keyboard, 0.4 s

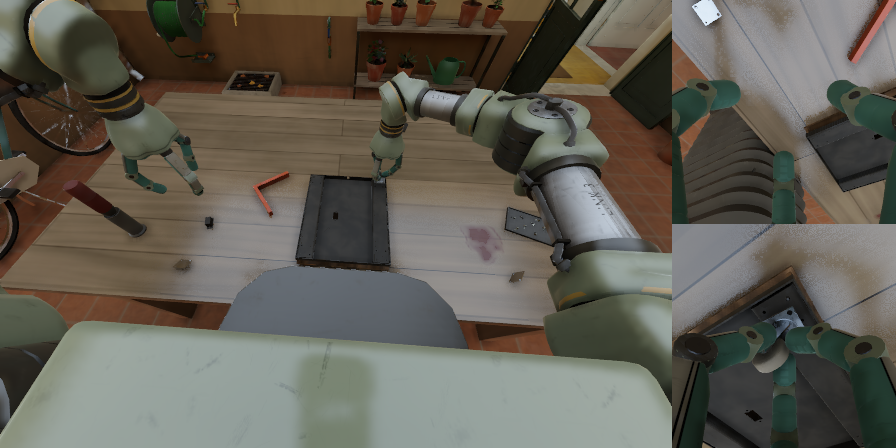R 142 512 508, 1 100 -1, 41 -1 -91, 12, tips 0 -15 146, 9 5 143, -14 8 145. L -311 339 318, 0 100 0, 8 0 100, 69, tips 0 43 147, 37 -21 146, -37 -21 146. Base. Camera 1359, 0 85 53, 100 0 0

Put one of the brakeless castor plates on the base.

R> f2 x11
